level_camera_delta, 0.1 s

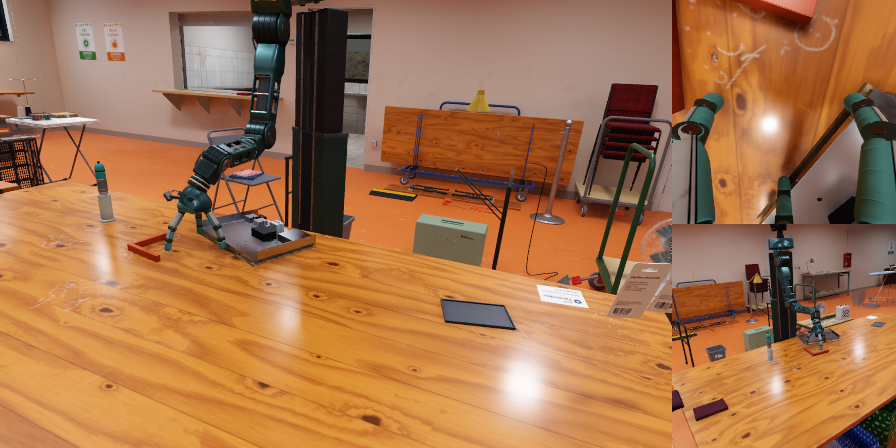R -384 473 1135, -1 100 -1, 75 1 67, 148, tips 0 -84 153, 73 42 152, -73 42 152. Base. Camera 494, 2 34 94, 100 -5 0

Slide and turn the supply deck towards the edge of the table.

R504502511501505499500t500500500i511506494m500500500 B500500500
